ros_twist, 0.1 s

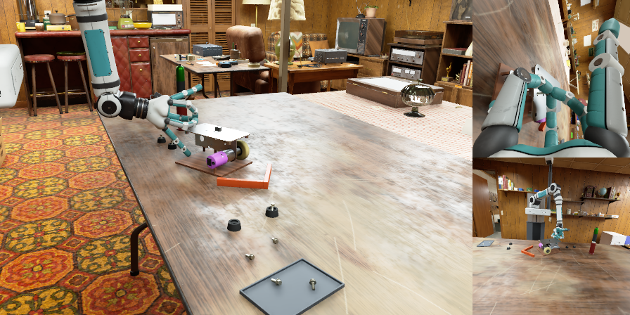R 603 277 121, 95 -20 -24, -11 -93 35, 3, tips 0 -10 131, 102 -33 139, 5 4 131, -7 10 133, -105 -34 136. Base. Camera 230 -858 437, 38 86 -35, 92 -40 0

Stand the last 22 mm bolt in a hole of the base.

twist: {linear: {x: 0.000, y: 0.000, z: 0.000}, angular: {x: 0.00, y: 0.00, z: 0.00}}
gripper: {position: 0.004}
thumb: {thumb_x: 0.000, thumb_y: -0.016, thumb_z: 0.001}
index: {index_x: 0.000, index_y: 0.010, index_z: 0.010}
middle: {middle_x: 0.010, middle_y: 0.010, middle_z: 0.000}
ring: {ring_x: -0.010, ring_y: 0.020, ring_z: 0.000}
little: {little_x: 0.005, little_y: 0.001, little_z: 0.009}
cmd_vel: {linear: {x: 0.000, y: 0.000}, angular: {z: 0.00}}
